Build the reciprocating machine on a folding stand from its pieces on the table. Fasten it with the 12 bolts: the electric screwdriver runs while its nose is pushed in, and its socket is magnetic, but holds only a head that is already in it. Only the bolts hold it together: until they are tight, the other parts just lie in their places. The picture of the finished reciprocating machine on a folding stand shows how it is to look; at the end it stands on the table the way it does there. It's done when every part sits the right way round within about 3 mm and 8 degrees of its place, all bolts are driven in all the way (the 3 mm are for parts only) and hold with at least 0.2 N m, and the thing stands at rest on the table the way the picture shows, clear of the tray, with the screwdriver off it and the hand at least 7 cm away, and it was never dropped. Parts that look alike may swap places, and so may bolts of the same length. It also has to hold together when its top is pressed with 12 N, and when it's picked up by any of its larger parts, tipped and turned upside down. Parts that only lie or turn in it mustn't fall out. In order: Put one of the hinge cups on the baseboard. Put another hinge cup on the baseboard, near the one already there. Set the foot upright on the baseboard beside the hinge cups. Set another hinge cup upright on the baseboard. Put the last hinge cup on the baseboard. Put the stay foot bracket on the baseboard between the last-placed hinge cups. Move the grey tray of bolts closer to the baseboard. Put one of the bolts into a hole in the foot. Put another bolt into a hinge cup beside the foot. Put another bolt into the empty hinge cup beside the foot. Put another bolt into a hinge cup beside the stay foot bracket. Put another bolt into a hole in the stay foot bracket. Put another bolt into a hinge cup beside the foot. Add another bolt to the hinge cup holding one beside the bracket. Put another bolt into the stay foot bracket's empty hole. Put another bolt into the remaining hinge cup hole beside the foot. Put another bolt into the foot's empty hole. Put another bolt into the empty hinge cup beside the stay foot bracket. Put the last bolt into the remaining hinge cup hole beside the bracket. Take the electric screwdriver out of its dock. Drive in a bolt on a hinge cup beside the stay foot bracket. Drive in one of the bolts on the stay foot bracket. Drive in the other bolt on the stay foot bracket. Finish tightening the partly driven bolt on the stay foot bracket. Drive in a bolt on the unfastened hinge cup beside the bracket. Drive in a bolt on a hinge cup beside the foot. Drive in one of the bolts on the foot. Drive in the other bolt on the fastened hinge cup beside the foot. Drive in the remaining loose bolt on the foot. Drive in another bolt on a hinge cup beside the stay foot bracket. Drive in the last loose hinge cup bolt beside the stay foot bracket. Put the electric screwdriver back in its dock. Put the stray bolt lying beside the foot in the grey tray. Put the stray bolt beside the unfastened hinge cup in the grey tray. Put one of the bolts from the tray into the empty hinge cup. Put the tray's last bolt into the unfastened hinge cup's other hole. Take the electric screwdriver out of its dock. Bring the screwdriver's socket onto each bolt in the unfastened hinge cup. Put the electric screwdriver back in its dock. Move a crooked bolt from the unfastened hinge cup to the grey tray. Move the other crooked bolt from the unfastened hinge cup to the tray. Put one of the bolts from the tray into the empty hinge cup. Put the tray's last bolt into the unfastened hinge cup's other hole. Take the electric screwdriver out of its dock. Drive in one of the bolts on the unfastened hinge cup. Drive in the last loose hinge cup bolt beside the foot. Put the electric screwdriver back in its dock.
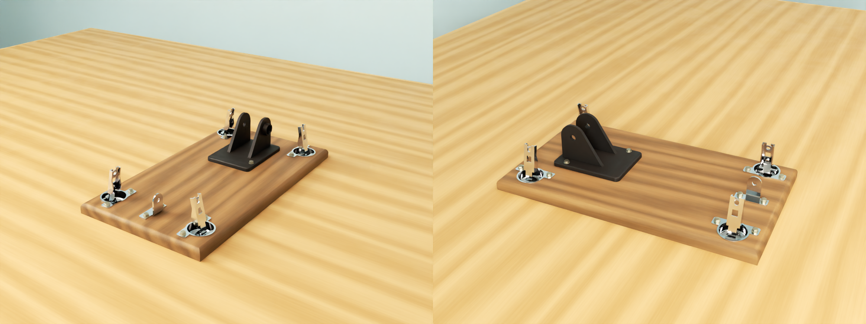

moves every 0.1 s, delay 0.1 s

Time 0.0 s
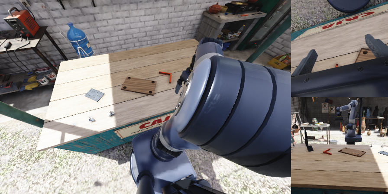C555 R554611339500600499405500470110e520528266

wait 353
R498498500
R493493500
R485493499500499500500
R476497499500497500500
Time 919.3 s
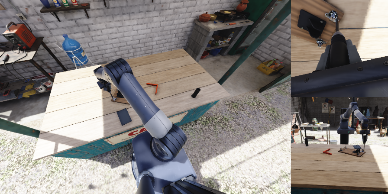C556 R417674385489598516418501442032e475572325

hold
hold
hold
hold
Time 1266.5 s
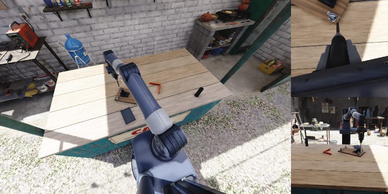C556 R425662414493599512417501444032e477585339

hold
hold
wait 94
R505494499
R509489499
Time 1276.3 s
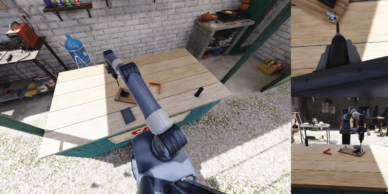C556 R425662414493599512417501444032e477585339

R518485498501501501500
R528485497
R538485496500502500500
R545486495499504500500
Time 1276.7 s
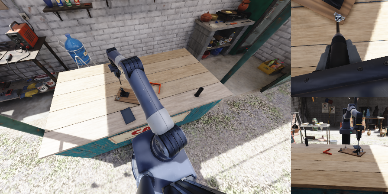C556 R434656413492599513416500445032e482576337

R548487494500506500500
R552488494500507500500
R552490494500507500500
R553491495499507499500
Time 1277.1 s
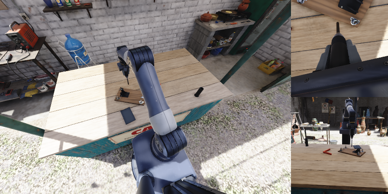C556 R455652412493599513412500453032e493562334

R552491494499508499500
R551492494500508500500
R551493494500508500500
R552493495500509500500
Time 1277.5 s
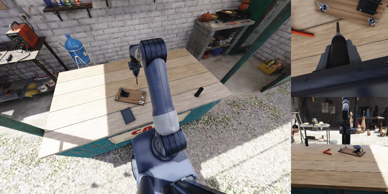C556 R477649410495599514407500464032e504553331

R552493496500509500500
R553493496500509499500
R552493495500508499500
R553494494500509500500
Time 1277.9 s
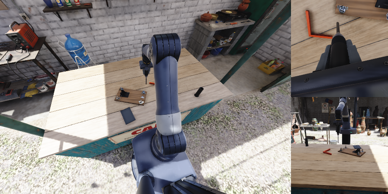C556 R500646409497599514403500477032e514547328

R552495494500509500500
R551495494500509500500
R551495494500509499500
R551495494500509499500
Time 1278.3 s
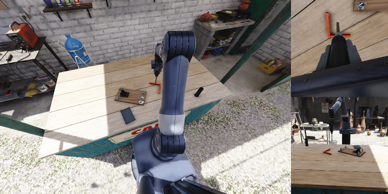C556 R523645407498599514400500490032e524544326

R552495495500509500500
R552495495500510500500
R551495495500510500500
R551495495500509499500
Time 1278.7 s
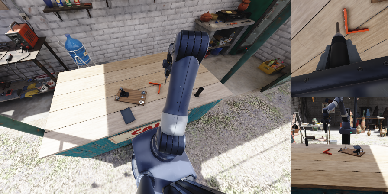C556 R545643406501599514400500505032e533544324

R551495494500509499500
R552496494500510500500
R553496494500510500500
R551496494500510500500
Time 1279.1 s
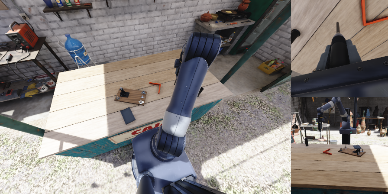C556 R568642405502599514402500519032e543545324

R552496494500510499500
R552497494500509499500
R553497494500510500500
R552497494500510500500
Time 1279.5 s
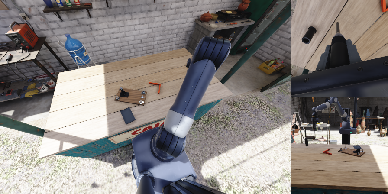C556 R591641403505599513406500533032e553549325

R551497495500510499500
R549498495501510499500
R548498495501509500500
R545499495500509500500
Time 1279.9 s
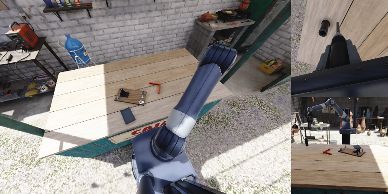C556 R613640402507599513412500547032e563556326

R538500496500508499500
R531500496500506499500
R523500497500504500500
R516501498500503500500
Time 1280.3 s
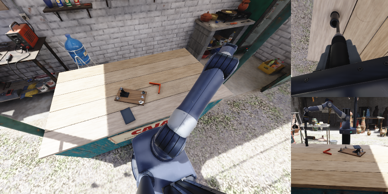C556 R629641401508599511417500556032e572565328

R507501499
hold
R500498499
hold
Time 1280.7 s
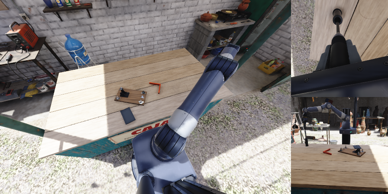C556 R633642401508599511418500558032e575568329

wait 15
R499502499500501500500
R499507499
R498512499
R498515498
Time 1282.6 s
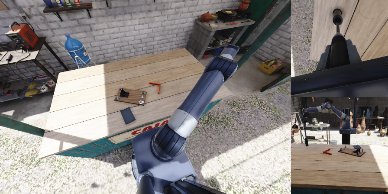C556 R633644401508599511419500558032e575569329

R499518498
R500520499
R500521499
R499522499
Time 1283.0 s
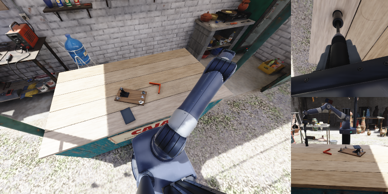C556 R633652401508599511419500558032e576571330

R499522499
R499522499
R499521499
R499518499
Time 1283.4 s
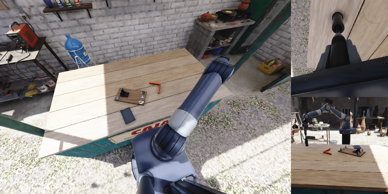C556 R633663401508599511419500558032e578575332

R499516499
R499512499
R499509499
R499506499
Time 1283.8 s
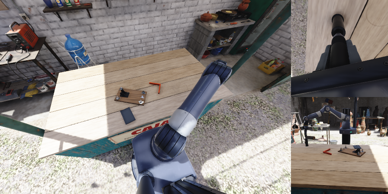C556 R633671401508599511419500558032e579579333

R499504499
R499503499
R499503499
R499503499
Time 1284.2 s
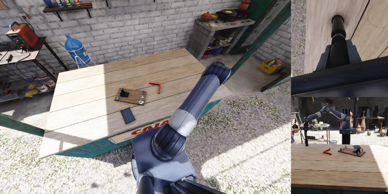C556 R632674401508599511419500558032e579580334

R499502499
R500502499
hold
hold
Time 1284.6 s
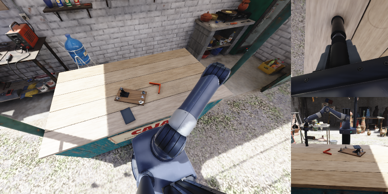C556 R632675400508599511419500558032e579581334

hold
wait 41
R501500499501500499520
hold
hold
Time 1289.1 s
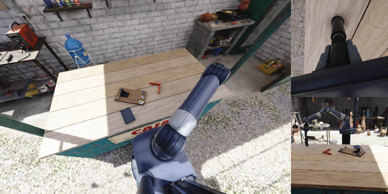C556 R633676401508599511419500558038e579581334

R499499499
hold
R499497499
R499494499
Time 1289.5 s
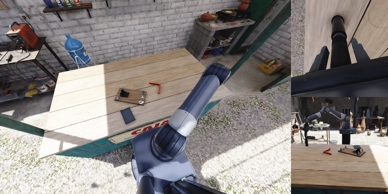C556 R633676400509599512419500558052e579581334

R499489499
R499484499
R499477500
R500471499
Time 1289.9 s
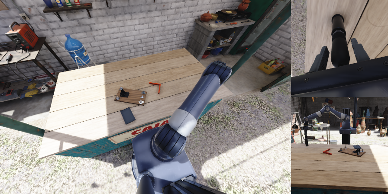C556 R632670400509599512419500558052e579579333

R500466499
R499461500
R488464501
R474472501
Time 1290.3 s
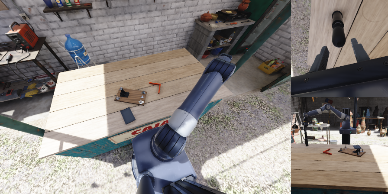C556 R632655401509599512419500558052e577573331

R460481502500499500500
R452490503500498500500
R449497504500498500500
R447499503500498500505
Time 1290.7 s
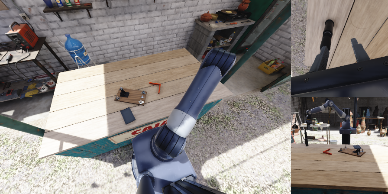C556 R615649402509599512418500557052e567561329

R446501503500497500500
R448502502500497500500
R446504503500497501497
R446504503500497501500
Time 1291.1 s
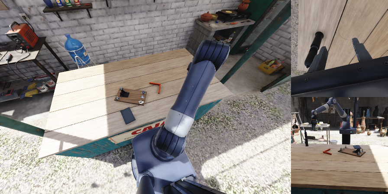C556 R591650403509599512416501554057e556553328

R448505503500497500500
R448506503501497500500
R449506503501497501500
R449507502500496501500
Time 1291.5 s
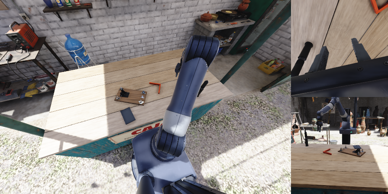C556 R568652404508599513413500550054e545548327

R449507503500496500500
R448507503500497500500
R449507503500497501500
R449508503500497501500
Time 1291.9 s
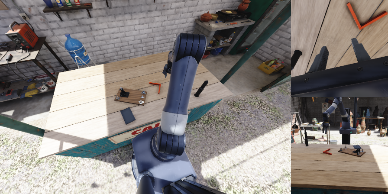C556 R546656405507599513411501545054e535547329

R450508503501497500500
R450509502501497500500
R449509502500496500500
R449510503500496501500
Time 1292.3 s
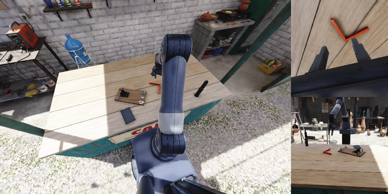C556 R523660406507599514409500541054e524549331

R448510503501497501500
R450509503501497500500
R450510503500496500500
R450512503500497501500
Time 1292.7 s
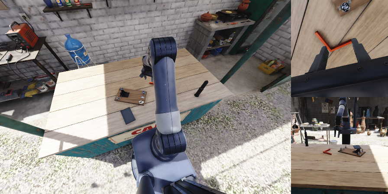C556 R501665407506599515407501536054e513552333

R451513503500497501500
R450513503501496500500
R450513504501497500500
R451513504500497501500
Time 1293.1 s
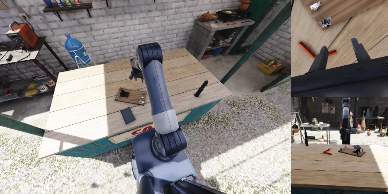C556 R478671408506599516405501531054e501559336

R452514503500497501500
R450515503501497500500
R451516503501497500500
R452517503501497501500
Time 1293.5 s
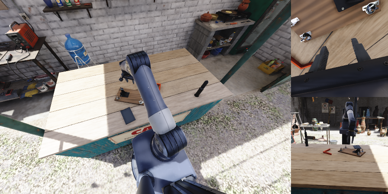C556 R456677409505599516404501527054e489570338

R456518503500497501500
R459519503
R466519503501499500500
R474518502501499500500
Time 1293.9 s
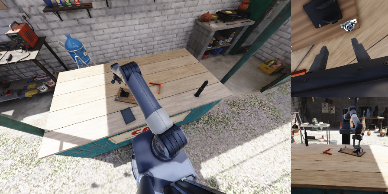C556 R437686411505599516403500524054e478585340

R483516502
R492513501
R498507500
R500502500
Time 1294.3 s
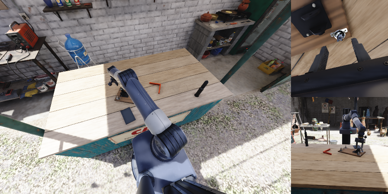C556 R431693411505598517403501523054e473596340

hold
hold
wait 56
R501501499500499501492
R501508499
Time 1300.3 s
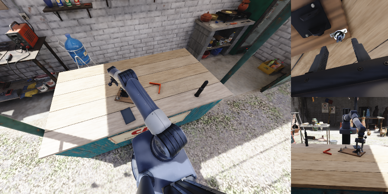C556 R430693411504598517403500523054e473597340

R502513500500499500492
R502515500500499500492
R502513501500499500492
R501511501500499500492
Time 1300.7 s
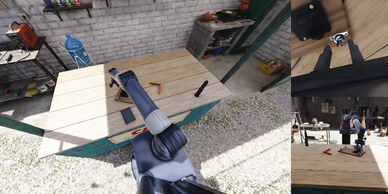C556 R431698411504599517402500522038e473600341

R501510501500499500492
R501507501501499500496
R502506500500499500500
R501504499
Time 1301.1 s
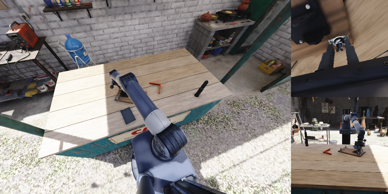C556 R431703412504598517402500520026e473604341

R501502500
hold
hold
R501499500501500500492
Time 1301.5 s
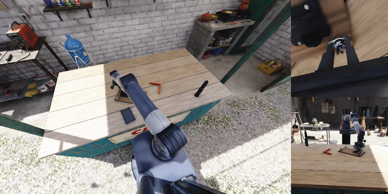C556 R431704412504599517402500520026e473606342

hold
hold
R501499499500500501492
hold
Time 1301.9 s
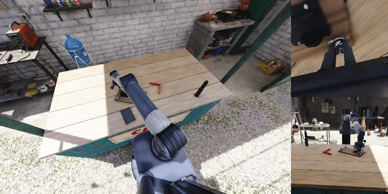C556 R431704412504598517402500520018e473606342

R501498499500500500494
hold
hold
hold
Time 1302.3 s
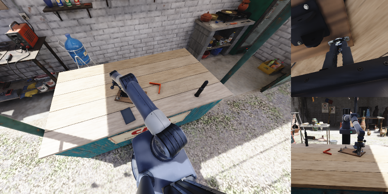C556 R431704412503598517402500520013e473605342

hold
hold
hold
hold
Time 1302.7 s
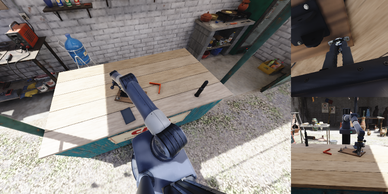C556 R431704412503598517402500520013e473605341

hold
hold
hold
hold
